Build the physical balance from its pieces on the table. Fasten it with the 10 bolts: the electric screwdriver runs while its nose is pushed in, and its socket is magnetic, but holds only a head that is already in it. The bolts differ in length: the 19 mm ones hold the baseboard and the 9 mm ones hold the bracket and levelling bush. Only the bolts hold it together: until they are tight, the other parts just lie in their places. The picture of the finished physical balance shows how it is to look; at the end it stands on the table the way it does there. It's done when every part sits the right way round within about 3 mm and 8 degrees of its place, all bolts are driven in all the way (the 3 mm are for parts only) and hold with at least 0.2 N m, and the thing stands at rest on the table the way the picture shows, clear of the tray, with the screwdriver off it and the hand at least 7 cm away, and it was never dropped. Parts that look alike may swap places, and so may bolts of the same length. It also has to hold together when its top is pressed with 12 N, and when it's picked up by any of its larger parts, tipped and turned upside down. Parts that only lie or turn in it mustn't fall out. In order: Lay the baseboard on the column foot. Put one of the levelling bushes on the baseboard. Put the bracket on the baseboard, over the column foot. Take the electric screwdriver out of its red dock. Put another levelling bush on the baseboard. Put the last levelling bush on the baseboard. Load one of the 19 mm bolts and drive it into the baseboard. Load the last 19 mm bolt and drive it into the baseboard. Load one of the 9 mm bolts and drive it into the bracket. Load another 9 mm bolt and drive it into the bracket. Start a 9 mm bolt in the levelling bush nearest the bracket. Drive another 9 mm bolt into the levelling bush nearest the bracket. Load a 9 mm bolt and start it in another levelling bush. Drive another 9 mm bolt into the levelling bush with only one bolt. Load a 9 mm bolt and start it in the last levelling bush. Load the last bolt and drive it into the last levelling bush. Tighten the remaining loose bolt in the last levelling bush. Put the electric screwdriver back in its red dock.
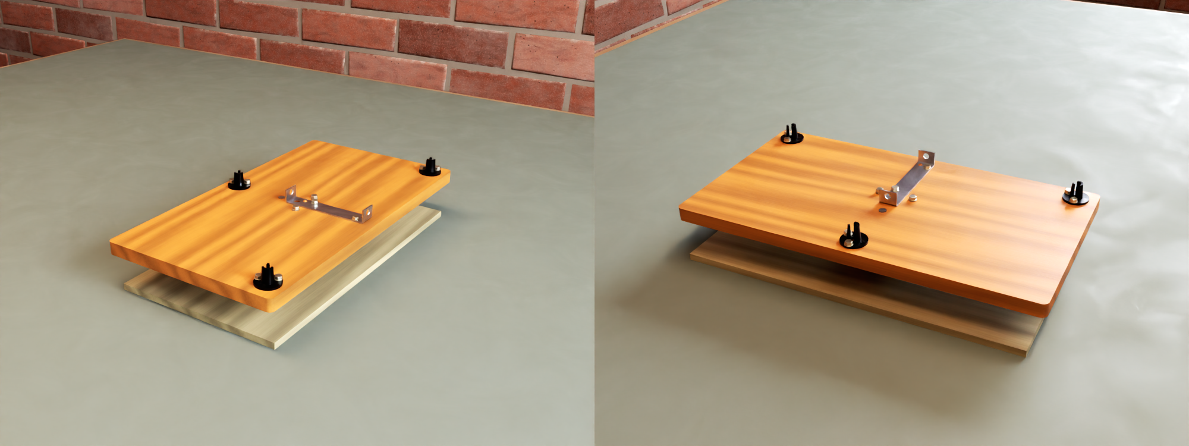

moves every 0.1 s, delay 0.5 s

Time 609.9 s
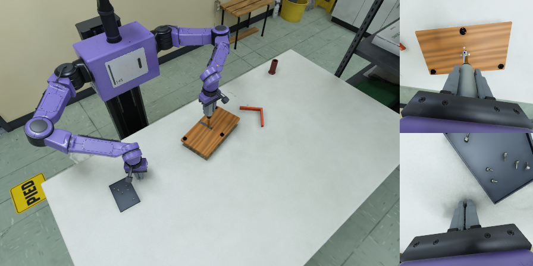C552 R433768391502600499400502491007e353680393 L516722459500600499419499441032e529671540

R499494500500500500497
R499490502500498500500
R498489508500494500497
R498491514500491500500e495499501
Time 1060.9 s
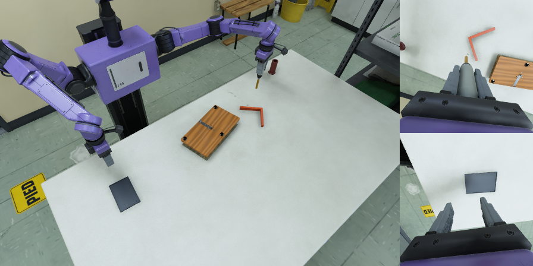C552 R407716385499600501564501423060e345621426 L582701512501600498439499420032e524672567

B500500501
R501500500 L500499503 B500500505
R506500501500499500500 L500499509500499500500 B500500513
R512499502500497500500 L500499518499497500500 B500500523
R518499503500496500500 L500499526499496500500 B500500532
R521499504500496500500 L499499530500495500500 B500500540
R521500505500496500500 L498499530500495500500 B500500547
R519500505500496500500e514500494 L497499527500496500500 B500500554
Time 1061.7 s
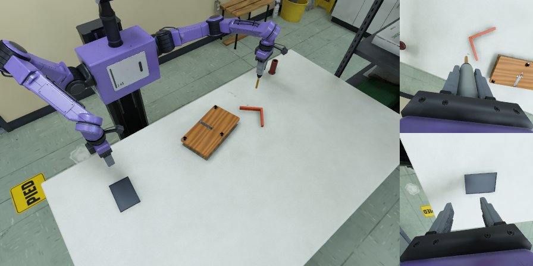C552 R408716385499600501564501423060e345621426 L582701514501600498440499420032e524672568

R517500505500496499500 L495499525500496500500 B500500560
R516499506500496499500 L494499524500496500500 B500500567
R514500506500496500500 L493499522500496500500 B500500572
R513499507500496500500 L493499521500497500500 B500500576
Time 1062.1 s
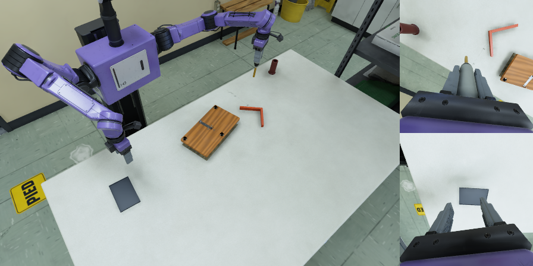C552 R428716388499600501575502434060e358621421 L581701541502600498453499412032e517673583

R510500507 L493499517500498501500 B500500579
R509500506500498499500 L493498513500498500500 B500500583
R506500505500498499500 L493498510500498500500 B500500585
R504500504 L493498508500498500500 B500500585
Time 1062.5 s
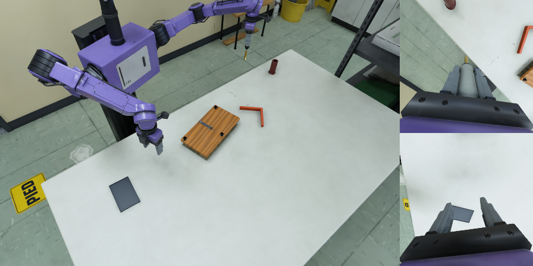C552 R461716401499600501590502456060e388621414 L568701589502600498478499402032e493676615

R502499503500499500500 B500500585
L497499502 B500500585
L499499500 B500500583
R499500498 L501499498 B500500580
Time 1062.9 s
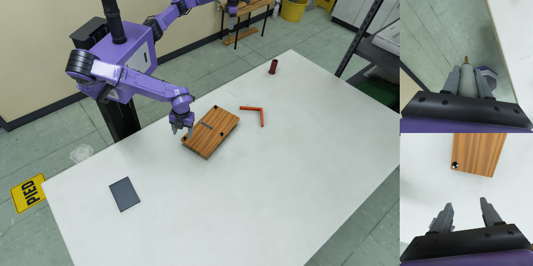C552 R490716422498600501598502482060e416622416 L543701632503600499505499400032e464677636

R498500496500501500500 L504498495501501500500 B500500576
R497500493 L507498493 B500500572
R496500491500502500500 L511498492500502500500 B500500567
R495500489500502500500 L513499492500503500500 B500500561
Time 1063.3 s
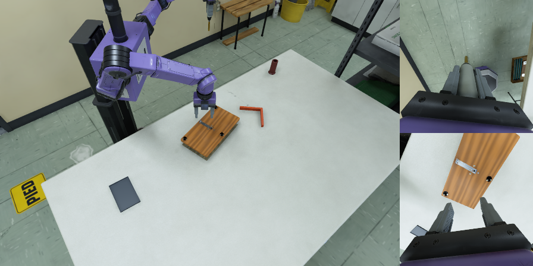C552 R509716445498600500600502504060e435622422 L513702662502600499527499404032e440677647

R495500487500503500500 L516499491500503500500 B500500555
R495500485500503500500 L519498490500503500500 B500500547
R496500483500504500500 L521498490500503500500 B500500540
R495500481500504500500e491500486 L524498489500504499500 B500500531
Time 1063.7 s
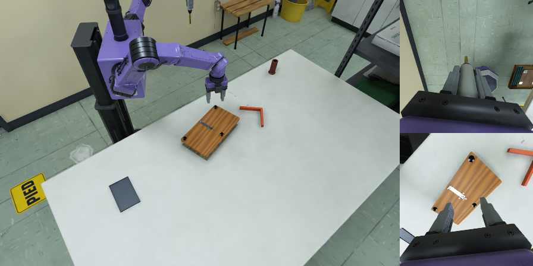C552 R522716473498600500596502527060e459621435 L477701685502600500549499413032e405677654

R495500480500504500500 L525498489501504499500 B500500523
R495500479500504500500 L527498489501505500500 B500500514
R495500478500505500500 L527498489501505500500 B501500506
R496500479500505500500 L526499489500504500500e520498501 B508500501
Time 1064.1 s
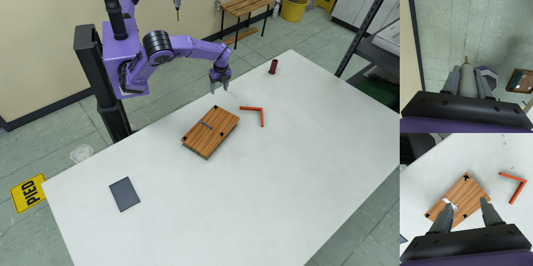C552 R526716486498600499593502537060e468621441 L459702692502600500557499418032e390675654

R496500483500504500500 L522499491500503500500 B520500500
R499501489 L517500494500502500500 B534500500
B546500500
R503502499 L507501500500501500500 B556500500
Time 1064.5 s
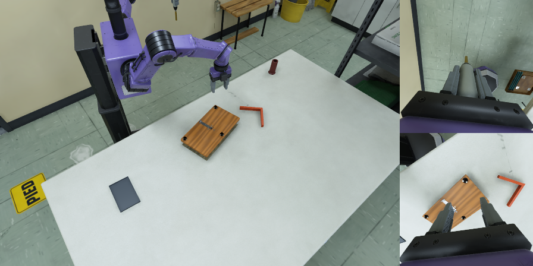C552 R526716486498600499593502537060e469621441 L459701692503600501557499418032e388673654

R502501500 B561500501
L500499500 B563500501
B560500501
B554500501
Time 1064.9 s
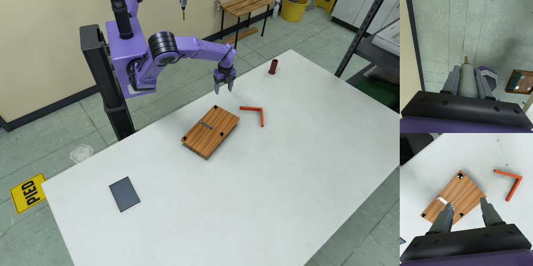C552 R537715484499600500594501533060e477621441 L478701693503600501554499416032e407672658

L499498499 B544500501
L499497499500500500500 B532500500
L498497498 B518500500
R496498497 B506500498
